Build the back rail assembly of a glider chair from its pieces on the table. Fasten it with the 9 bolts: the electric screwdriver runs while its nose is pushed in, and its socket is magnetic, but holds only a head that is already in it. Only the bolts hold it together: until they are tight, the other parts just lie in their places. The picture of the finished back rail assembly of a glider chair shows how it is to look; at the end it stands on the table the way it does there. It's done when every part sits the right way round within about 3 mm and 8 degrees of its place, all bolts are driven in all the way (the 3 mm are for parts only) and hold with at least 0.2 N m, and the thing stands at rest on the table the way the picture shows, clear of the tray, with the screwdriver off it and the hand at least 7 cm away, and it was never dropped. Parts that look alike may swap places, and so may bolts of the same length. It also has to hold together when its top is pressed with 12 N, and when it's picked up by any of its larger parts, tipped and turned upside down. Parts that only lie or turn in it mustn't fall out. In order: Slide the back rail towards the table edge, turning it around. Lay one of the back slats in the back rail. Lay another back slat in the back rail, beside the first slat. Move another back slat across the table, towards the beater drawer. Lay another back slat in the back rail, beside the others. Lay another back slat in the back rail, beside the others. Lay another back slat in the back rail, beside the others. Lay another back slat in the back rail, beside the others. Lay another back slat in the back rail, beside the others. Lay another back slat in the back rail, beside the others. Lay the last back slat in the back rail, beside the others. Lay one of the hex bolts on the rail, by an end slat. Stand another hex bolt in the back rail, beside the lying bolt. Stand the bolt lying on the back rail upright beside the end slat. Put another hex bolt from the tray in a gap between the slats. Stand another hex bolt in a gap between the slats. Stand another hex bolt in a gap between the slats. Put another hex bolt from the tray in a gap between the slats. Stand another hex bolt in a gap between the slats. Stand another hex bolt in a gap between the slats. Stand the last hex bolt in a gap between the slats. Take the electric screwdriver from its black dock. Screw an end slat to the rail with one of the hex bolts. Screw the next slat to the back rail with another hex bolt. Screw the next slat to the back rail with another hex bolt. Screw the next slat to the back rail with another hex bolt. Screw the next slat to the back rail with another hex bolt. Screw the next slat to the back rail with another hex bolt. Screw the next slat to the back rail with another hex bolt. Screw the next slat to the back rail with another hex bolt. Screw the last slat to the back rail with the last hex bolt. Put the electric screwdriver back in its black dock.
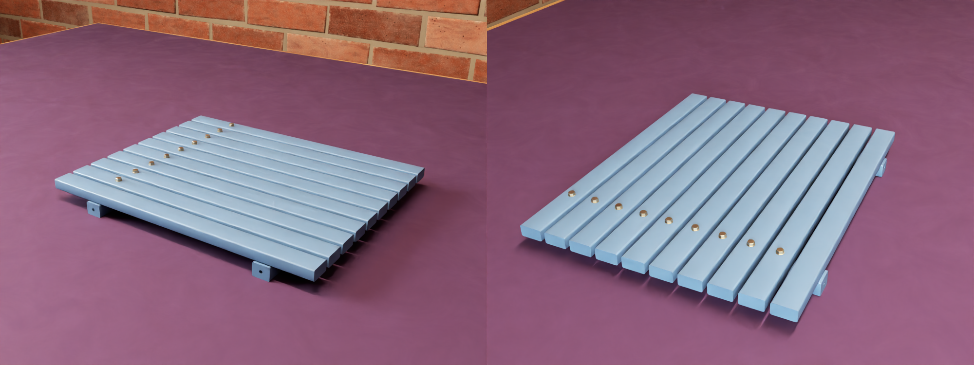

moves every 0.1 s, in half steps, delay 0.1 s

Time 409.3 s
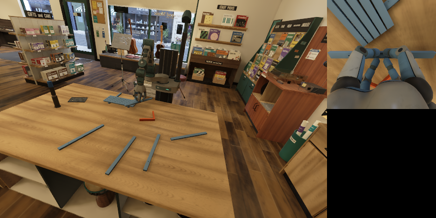C530 R453653542496600501599504487021t500481658i519500658m500520658r480500658e466536591

R417498556499550502500
R418500560499550502500
R419502564499550502500
R422502565499552502500
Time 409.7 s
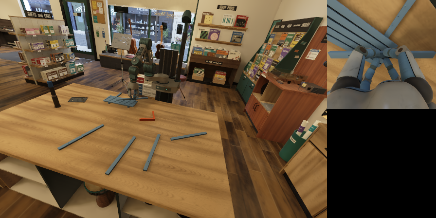C530 R437653553495600501590505456021t500481658i519500658m500520658r480500658e461536597

R423500563498552500500
R427500560498550500500
R439508551499542502500
R454516539499530502500
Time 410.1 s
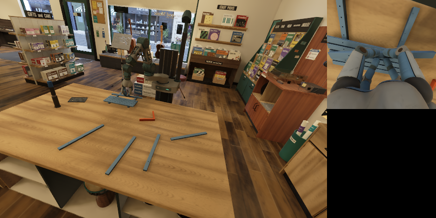C530 R421653567495600501567504425021t500481658i519500658m500520658r480500658e454536604

R472522522499518502500
R488524509
R499520502500502500500
R500514500
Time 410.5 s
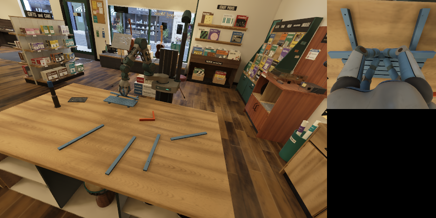C530 R414659572494600501554504416021t500481658i519500658m500520658r480500658e449538604

hold
hold
hold
hold
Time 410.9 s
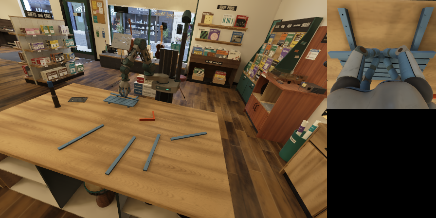C530 R414660572494600501554504416021t500481658i519500658m500520658r480500658e448538604

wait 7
R500502500
R500506500
R500508500
R500506500
R500506500
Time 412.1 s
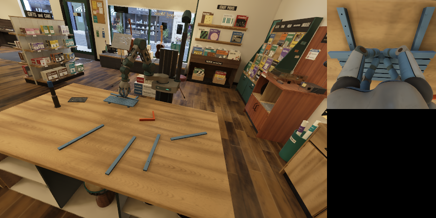C530 R414661572494600501554504416021t500481658i519500658m500520658r480500658e447539603

hold
R500504500
R500504500500502502500
hold
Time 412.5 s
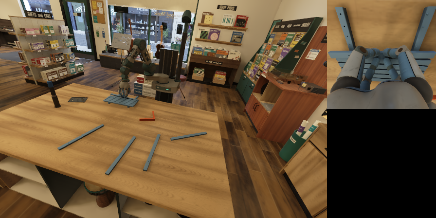C530 R414662572495600501554504416021t500481658i519500658m500520658r480500658e447539603

Rt500521489r529500483
hold
hold
hold
Rt500520489r528500483
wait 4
R500500500
R498498500
hold
R500502498
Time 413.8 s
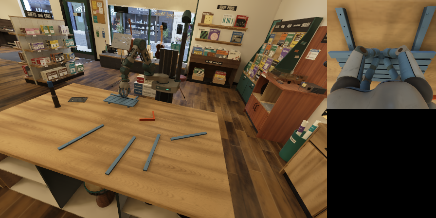C530 R414662572495600501553504416021t500481658i519500658m500520658r480500658e447539603

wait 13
Rt500518490i475500486m500475486r526500485
Rt500512494i484500492m500484492r517500491
Rt500503498i496500498m500495498r505500497
Rt500500499i501500500m500499500r501500499
hold
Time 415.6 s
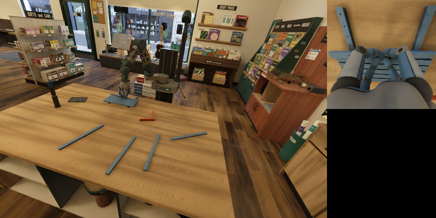C530 R414662572494600501553504416021t500481658i519500658m500521658r479500658e447539602

R500500500t500500499
Rm500498499r502500499
Ri499500500
Rt500498501i501500500m500501500r499500500
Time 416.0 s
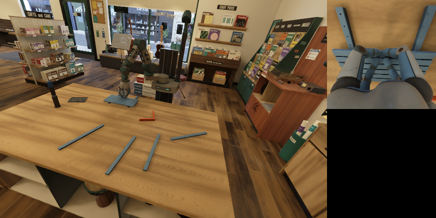C530 R414662572494600501553504416021t500480657i520500658m500520657r480500657e447539602

hold
Rt500497500i503500499m500503500r497500500
Rt500498500i502500500
hold
hold
Rt500497500i503500500m500504500r497500500
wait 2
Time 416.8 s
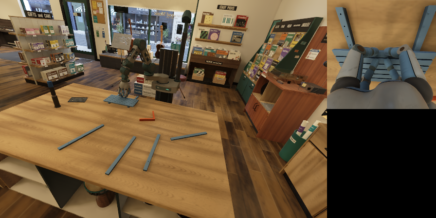C530 R414662572494600501553504416030t500475657i524500658m500525657r476500657e447539602

Rm500501500
Rt500493500i508500500m500507500r492500500
hold
hold
Rt500498500
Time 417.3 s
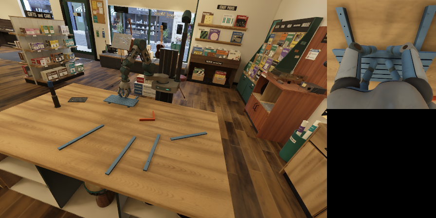C530 R414662572494600501553504415045t500468658i532500658m500532657r468500657e447539602

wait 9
R500496500
R500490498
R498478492500500498500
R496464483499500496500
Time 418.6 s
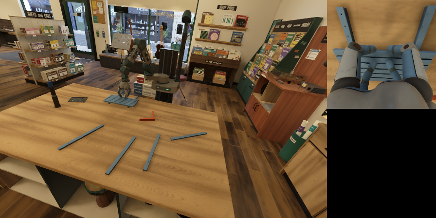C530 R414660572494600501553504415046t500468658i533500658m500532657r467500657e448538603

R493454471499500494500
R492450459499500494500
R492458461500500494500
R494470470500500494500
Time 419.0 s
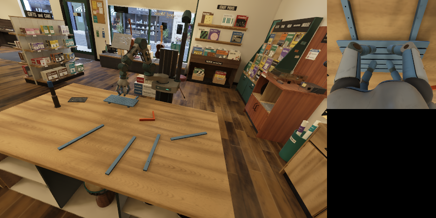C530 R412651565498600500553501415046t500468658i533500658m500532657r467500657e450537603

R496484485
R499494494
hold
hold
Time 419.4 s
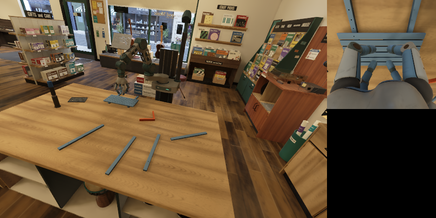C530 R412648562500600500553500415046t500468658i533500658m500532657r467500657e450537603

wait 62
Rt500498500i502500500m500502500r498500500
R506500492498498500500t500486500i514500500m500514500r486500500
R515500478496498499500t500474500i525500500m500526500r474500500e502502500
R530500457493496498500t500468500i534500500m500535500r466500500
R544502437493494498500t500464500i538500500m500538500r462500500
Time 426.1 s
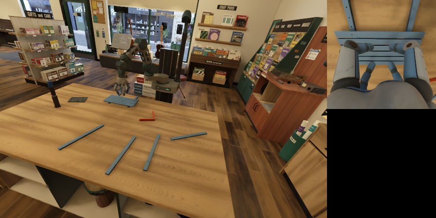C530 R414648559500600498554498416083t500448658i550500658m500550658r450500658e450538602

R556502422491492498500t500464499i534500500m500534500r466500500
R561502416489490497500m500521500r478500500
R561498414487492497500i515500499m500515499r485500499
R560496412487492497500t500497500
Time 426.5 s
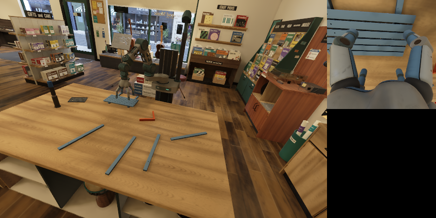C530 R424648544502600493559493419158t500409658i586500659m500586659r414500658e453538596

R561496414489490497500i504500499
R557498415489490497500
R560500419489492497500
R568500421487492497500
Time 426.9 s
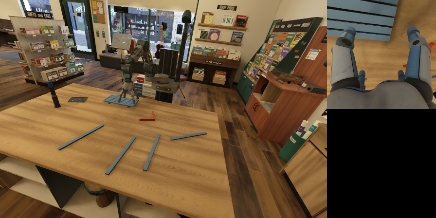C530 R438647523505599484564484425161t500406658i593500658m500594658r406500658e458540585

R571500424487492497500
R572500426489492499500
R574502425489492499500
R576502425487492499500
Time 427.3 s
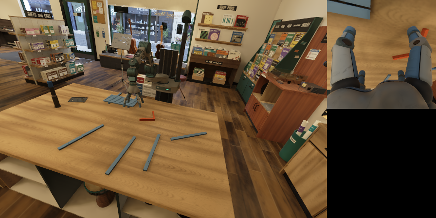C530 R451648509508597477567478429161t500406658i593500657m500594658r406500658e463542579

R574502427487492499500
R572500428487492499500
R574500427489494499500
R577500429489494499500
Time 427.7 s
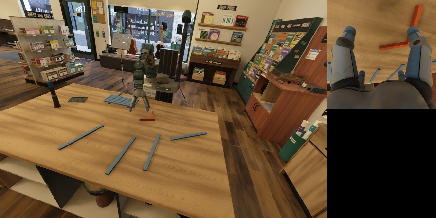C530 R468648492510595470571472436161t500406658i593500657m500594658r406500658e470544570

R580500432487492499500
R581502436487492499500
R582500440489494499500e537522468
R582498440489494499500
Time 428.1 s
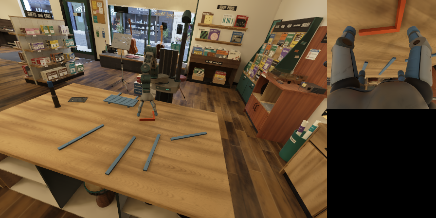C530 R485648477513592463574467442161t500406658i593500657m500594658r406500658e478548561

R584498439488494501500
R586500439488492501500
R588500442488492501500
R583498444487494499500
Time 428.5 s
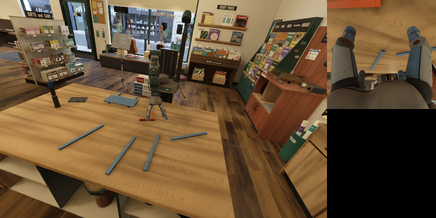C530 R503648464515589457577463448161t500406658i593500657m500594658r406500658e488553554

R586498447487494499500
R590500448490494501500
R595500451488494501500
R595502453488494501500
